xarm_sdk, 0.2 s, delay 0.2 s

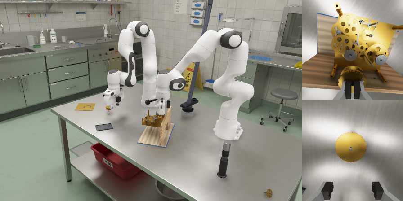R 394 -421 68, 0 0 -100, -98 -18 0, 66. L 392 54 173, -4 -6 -100, -78 -62 7, 4. Camera 1508 967 858, -68 -62 -39, -68 73 3
right.set_servo_cartesian([394.2, -421.1, 67.6, 179.8, 0.3, -79.8])
right.set_gripper_position(699)
left.set_servo_cartesian([392.1, 53.8, 173.1, 176.1, -1.3, -51.2])
left.set_gripper_position(40)

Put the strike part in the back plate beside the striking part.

right.set_servo_cartesian([394.2, -421.2, 67.6, 179.9, 0.4, -79.8])
left.set_servo_cartesian([392.1, 54.0, 155.8, 176.2, -2.1, -51.3])
left.set_gripper_position(0)
